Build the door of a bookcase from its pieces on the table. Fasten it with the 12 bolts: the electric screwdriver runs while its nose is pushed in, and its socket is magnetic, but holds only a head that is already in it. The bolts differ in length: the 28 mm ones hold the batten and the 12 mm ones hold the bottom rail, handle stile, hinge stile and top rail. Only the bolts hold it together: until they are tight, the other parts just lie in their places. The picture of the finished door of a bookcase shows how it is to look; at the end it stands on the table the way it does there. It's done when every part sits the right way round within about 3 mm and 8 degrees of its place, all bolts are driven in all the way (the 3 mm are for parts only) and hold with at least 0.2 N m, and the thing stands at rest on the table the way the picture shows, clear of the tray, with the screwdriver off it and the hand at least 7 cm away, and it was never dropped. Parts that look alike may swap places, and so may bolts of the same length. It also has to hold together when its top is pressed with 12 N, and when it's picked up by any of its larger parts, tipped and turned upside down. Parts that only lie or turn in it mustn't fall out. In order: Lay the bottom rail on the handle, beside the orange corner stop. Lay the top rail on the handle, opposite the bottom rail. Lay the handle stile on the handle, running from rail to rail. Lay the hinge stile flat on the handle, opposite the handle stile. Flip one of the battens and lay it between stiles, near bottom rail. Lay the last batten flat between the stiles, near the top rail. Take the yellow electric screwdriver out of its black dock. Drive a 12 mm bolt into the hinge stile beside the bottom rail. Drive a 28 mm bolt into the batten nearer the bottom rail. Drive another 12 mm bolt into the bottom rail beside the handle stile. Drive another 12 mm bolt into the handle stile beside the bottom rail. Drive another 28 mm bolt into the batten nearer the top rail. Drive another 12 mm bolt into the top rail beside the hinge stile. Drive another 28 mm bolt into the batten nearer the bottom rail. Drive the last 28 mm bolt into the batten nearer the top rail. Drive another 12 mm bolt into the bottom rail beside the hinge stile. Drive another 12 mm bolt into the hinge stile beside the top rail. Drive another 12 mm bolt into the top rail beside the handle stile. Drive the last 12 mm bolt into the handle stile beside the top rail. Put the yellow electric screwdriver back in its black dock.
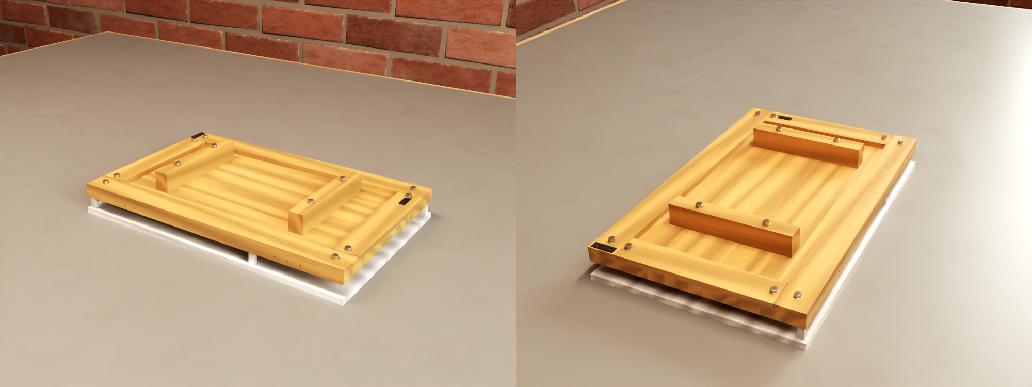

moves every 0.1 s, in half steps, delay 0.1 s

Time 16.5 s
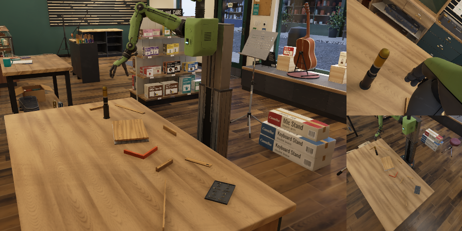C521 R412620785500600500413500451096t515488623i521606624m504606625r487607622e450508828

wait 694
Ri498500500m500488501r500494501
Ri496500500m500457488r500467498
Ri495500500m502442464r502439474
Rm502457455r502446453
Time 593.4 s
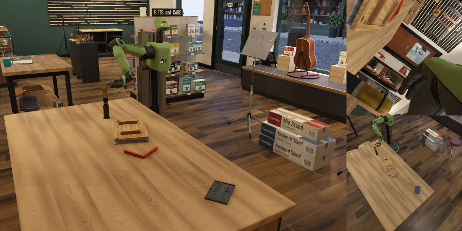C521 R399630755415500447553500415034t515522625i524571625m506571625r490540566e399574841

R502562499e498566501
R502566499e497572503
R502566499e493576505
R502560499e489576509
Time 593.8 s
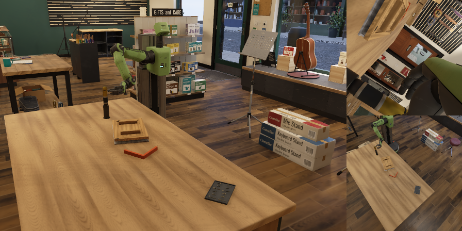C521 R399643755415500447553501415034t515522625i524571625m506571625r490540566e401585840

R502550499e486572512
R502538499e485562515
R504524498e485548515
Re487530512
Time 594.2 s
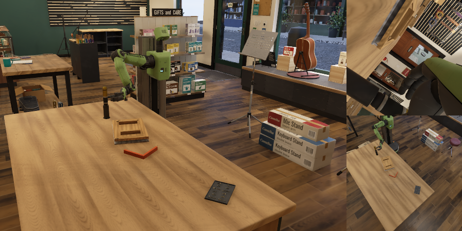C521 R399654755415500447553501415034t515522625i524571625m506571625r490540566e401595840

R502500499
hold
hold
hold
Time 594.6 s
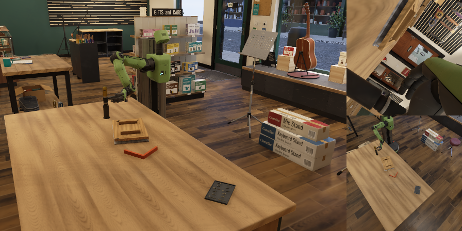C521 R399655755415500447553500415034t515522625i524571625m506571625r490540566e399599842

hold
Ri500501500
Rt500493501i500509502m500505501r500499504
Rt500481502i499520502m499516502r500500523
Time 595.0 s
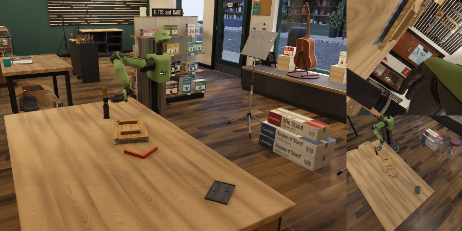C521 R399655755415500447553500415035t515522625i524572626m506571625r490540566e399599842

Rt500472500i498528499m498525502r498524549
Rt500474497i497521498m498525500r498552550
Ri498514497m498520498r498564529
Rm499511498r500539507
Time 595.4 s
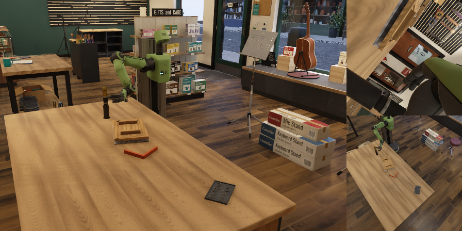C521 R399655755415500447553500415093t515492624i522602626m505599627r488575621e399599842

Rt500497499r500517498
Rr500508499
Rr500506499
hold
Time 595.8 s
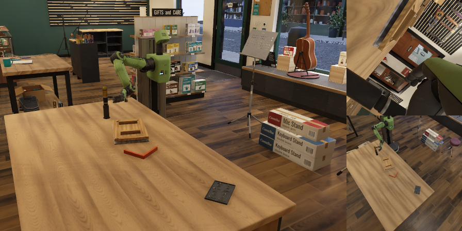C521 R399655755415500447553500415096t515488623i521606624m504606625r488605622e399599842

hold
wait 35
R497500497
R483502490500502500500
R469502482500504500500
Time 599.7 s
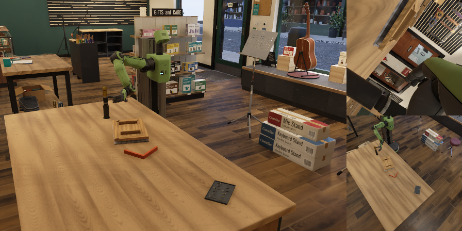C521 R399655754415500447553500415096t515488623i521606624m504606625r488607621e399599841

R458504476500504500500
R450504473502506499500
R445504471
R445502471500504500500
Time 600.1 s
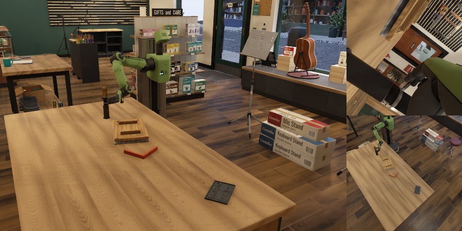C521 R389656749413500450550501413096t515488623i521606624m504606625r488607621e398601841

R453500474500504500500
R461498479500504500500
R471498486
R479500491
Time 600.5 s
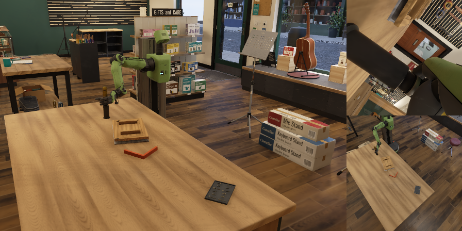C521 R379656744412500453547501412096t515488623i521606624m504606625r488607621e398603841

hold
hold
R500498500
R500498500
hold
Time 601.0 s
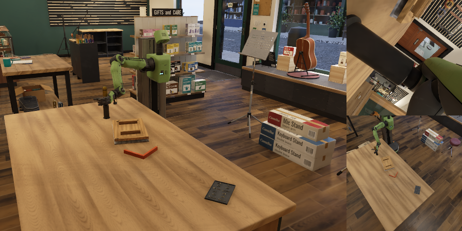C521 R378656743412500453547501412096t515488623i521606624m504606625r488607621e398604840

Rt501501501i500497501
Rt505514503i500471502m500487501r500494501
Rt513538502i500440483m501451486r500465499
Rt514561491i499440452m501438460r502433471
Rt513558480i498470440m501454441r503441445
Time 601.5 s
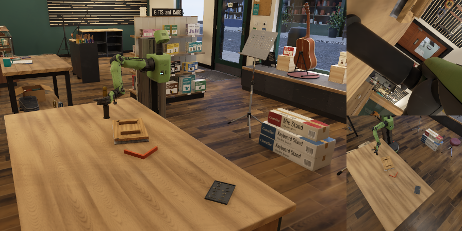C521 R378656743412500453547501412060t521503627i522571625m504586625r488595623e398604840

Ri500497459r502471442
Rt504516488i501505483m500497482r501496469
Rt501508492i501506491m500500493
Ri501506490m500501493r500502492
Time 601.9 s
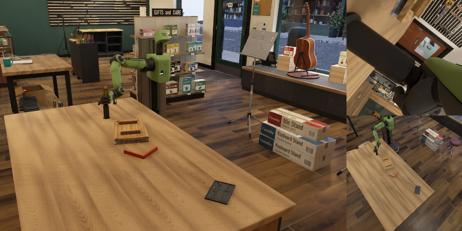C521 R377656743412500453547501412000t534558609i520538571m505538572r490535568e398604840

Ri501507490m501501492r500502491
Rt500503498i500507489m501502491r500503490
Rt500503498i500508489m500502490r500503490
Ri501509488m500503490r499504490
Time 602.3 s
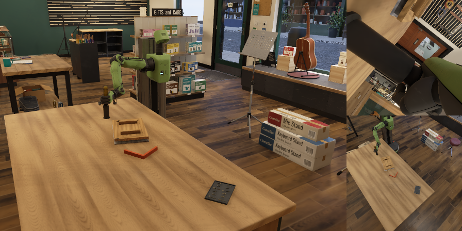C521 R377656743412500453547501412000t534561604i520537570m506537571r491534566e399604840

Rm500504489r499505489
R504500505t500503498i501510488m500504489r499506489
Rm500505488r500507489
Rm500506488r500507489
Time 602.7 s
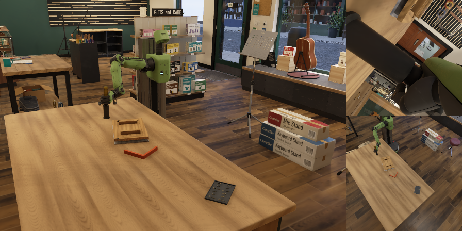C521 R377656742412500453547501412000t534562604i520537569m505536570r490533564e399604840

Rr499508489
hold
Rr499508489
Ri501510488
hold
Rm500507488
Rr500508489
R501502508
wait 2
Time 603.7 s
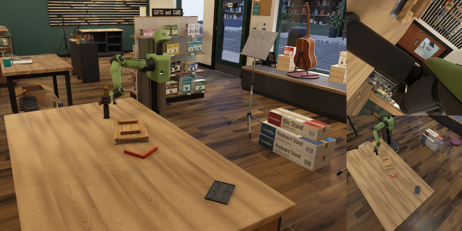C521 R377656742412500452548501412000t535562604i520537569m505536569r491533563e399604840

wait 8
Ri500510488
hold
hold
hold
Rr499508489
Rm501506488
hold
Ri501510489
Rm500507488
hold
hold
hold
hold
hold
Ri502511489r500508490
hold
hold
hold
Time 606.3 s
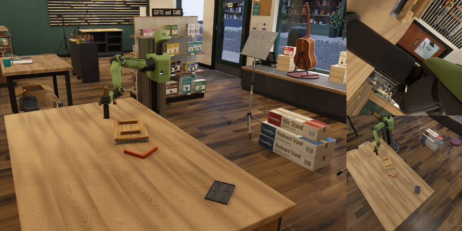C521 R377656742412500453547501412000t535562604i520536569m506536568r491532562e399604840

hold
hold
hold
hold
Ri501511489r499509491
Rm500507489
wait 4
Rr499509492
hold
hold
R502498506
R504486505e496486502
R504470505e496468502
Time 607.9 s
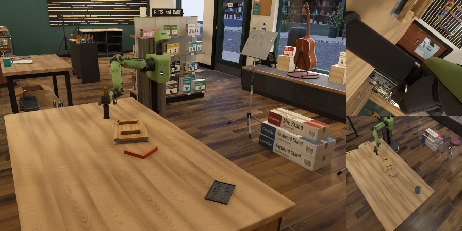C521 R377656742412500453547501412000t535562604i520536569m505536569r491533563e399604840

R503452507e496452502
R501440508e493444505
R494434507e495436504
R492432506499502498500e496430502
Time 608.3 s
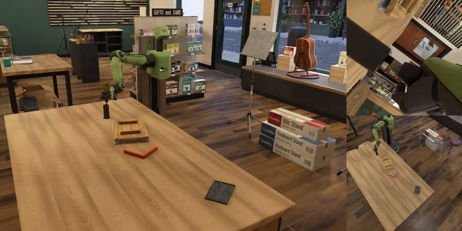C521 R379646742412499452548501412000t535562604i520537569m505536569r491533563e399596840

R495432504e499426498
R498436505e504426494
R500446504501500497500e508430493
R500460504e511440489
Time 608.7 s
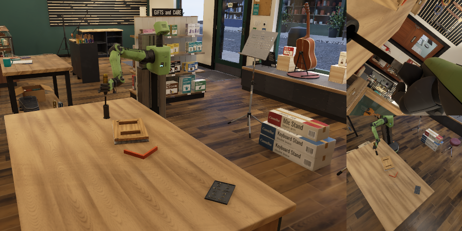C521 R378632743412499453547500412000t535562604i520537569m505536569r491533563e397585842

R501476502e513454488
Re509472490
hold
hold
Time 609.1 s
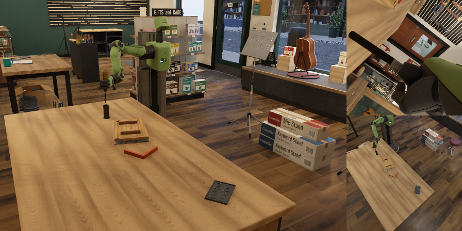C521 R378629743412500453547500412000t535562604i520537569m505536569r491533563e399577840

hold
hold
hold
hold
hold
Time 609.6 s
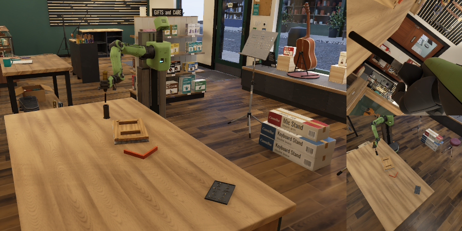C521 R378629743412500453547500412000t535562604i520537569m505536569r491533563e399577840

hold
hold
Ri500511489
hold
hold
Rt500503498
hold
Ri501510489
hold
Ri502510489
hold
hold
hold
hold
hold
hold
hold
hold
hold
hold
hold
hold
hold
hold
hold
hold
hold
Ri501510489
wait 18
Rm499507489
hold
hold
hold
Rm500507489
hold
Ri500510488
hold
hold
Rm501507489
Ri501510488
hold
hold
hold
hold
Ri502510489
hold
Rm500507489
hold
hold
hold
hold
hold
hold
Ri501510489
hold
Rm499507489
hold
hold
hold
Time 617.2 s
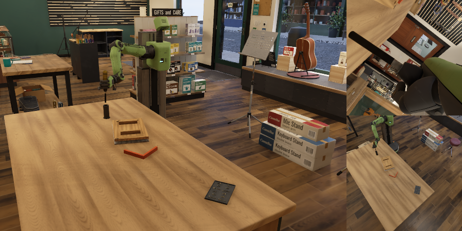C521 R378629743412500453547500412000t535563603i520537569m506536569r491533562e399577840

Rm500507489
hold
hold
hold
hold
hold
hold
Rm501507489
hold
hold
hold
Rm500507489
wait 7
Rr499509493
hold
hold
Rm499507489
hold
hold
Rm500507489
hold
Rr499508492
hold
hold
Ri500511489
hold
hold
hold
Ri501510489r500509492
Rm501507489
Ri502510489
hold
hold
hold
hold
Rm500507489
hold
hold
hold
hold
hold
Rm499507489
Rr499508492
hold
hold
hold
hold
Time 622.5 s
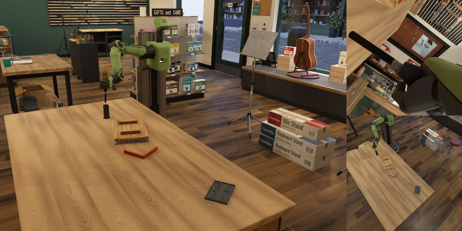C521 R378629743412500453547500412000t535563603i520537569m505536569r491533562e399577840

hold
hold
Rm500507488r499509493
hold
hold
Ri501510488m501507488
hold
hold
hold
hold
hold
hold
Rm500507489
hold
hold
hold
Ri501510489
hold
Rr499508492
Rm499507489
hold
hold
hold
Rm500507489
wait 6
Rm501507489
hold
Rr500509493
R501496502501500497500
R510496503503496492500
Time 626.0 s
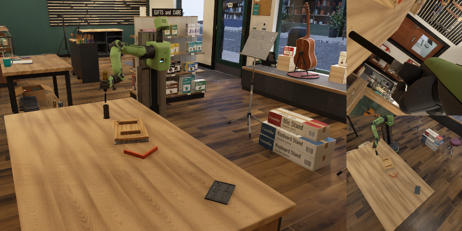C521 R378629743412500453547500412000t535563603i520537569m506536569r491533562e399577840

R520498502505494485500m500507489
R532496504505490476500i502510489
R542496507506486472500r499509493
R547496509506484467500
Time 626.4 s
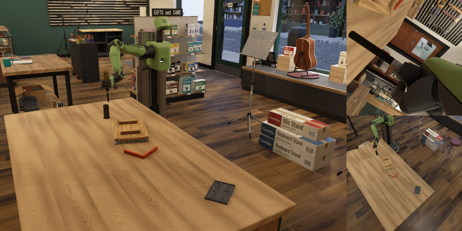C521 R381629743414509449551498414000t535563603i520537569m506536569r491533562e396575842

R549496510505484465500
R549496510504484464500
R548496511504484464500i501510489
R547498513503484464500
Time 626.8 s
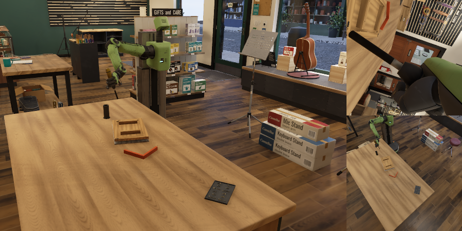C521 R392629744425530441559488420000t536563603i520537569m506536569r491533562e390574848

R545498514502486462500m499507489
R542498513502488462500
R542498513500488463500
R540498514500490463500
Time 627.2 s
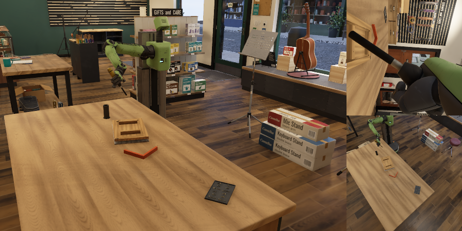C521 R402630747442548434561473426000t536563603i520537569m505536569r491533562e383578853

R538498513499492461500
R537500511499492461500m500507489
R537500511500490463500
R537500511500492463500r498508493
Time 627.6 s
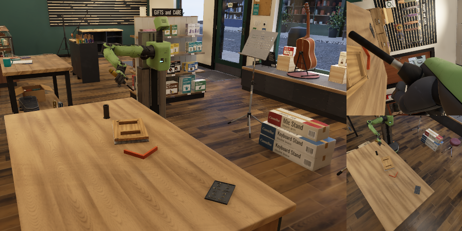C521 R411630749461561431556456430000t536563603i520537569m505536568r491533562e378585857

R537498511499494461500
R536500509499494461500
R535498507499494461500
R537500506499494461500
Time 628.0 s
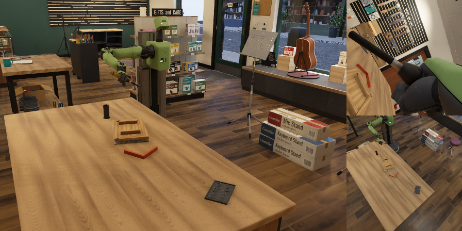C521 R419631751482568429546442433000t536563603i520537569m505536568r490533562e375595860

R538500508499494461500r500509493
R538500508499496461500
R537500506500496463500
R539500506500496463500i501510489m501507489
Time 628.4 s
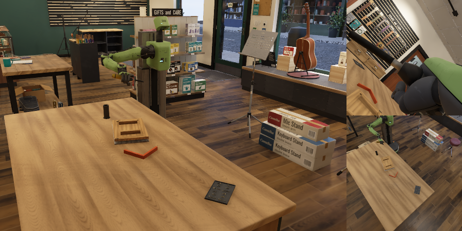C521 R427631752505570429530431434000t536563603i520537569m505536568r491533562e375607862

R540500503499496461500
R540500503499496461500
R542502502500496463500
R545502503502496462500
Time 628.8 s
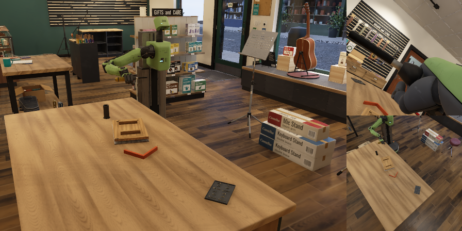C521 R437631753526566429512425435000t535563603i520537569m506536568r491533562e378621862

R546502503502496462500
R546502503502496462500
R551502503504496462500m500507490
R555504503504496464500
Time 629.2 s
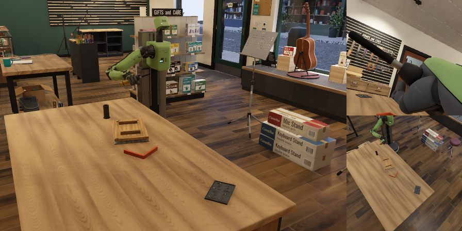C521 R447632753545557431493425434000t535563603i520537569m506536568r491533562e385634862

R557504502504496464500
R559504502505496465500
R557504502505496470500
R546504503505496476500
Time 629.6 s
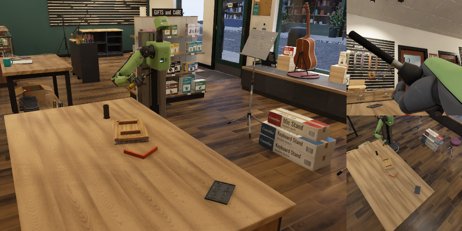C521 R459632753560545434476431431000t535563603i520537569m506536568r491533562e397647861

R536502503503498481500
R521500504503498490500
Rm499507490
hold
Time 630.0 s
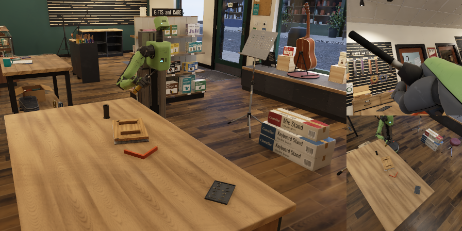C521 R468633753567537436467437429000t535563603i520537569m506536568r491533562e406653860

hold
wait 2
B501500500
B504500500
Rm501508490 B508500500
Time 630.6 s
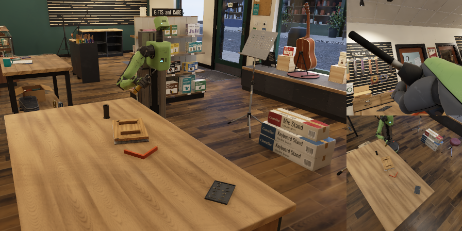C521 R468633753567537436467437429000t535563603i520537569m505536568r491533562e406653860

B514500500
B519500500
B524500500
B528500500
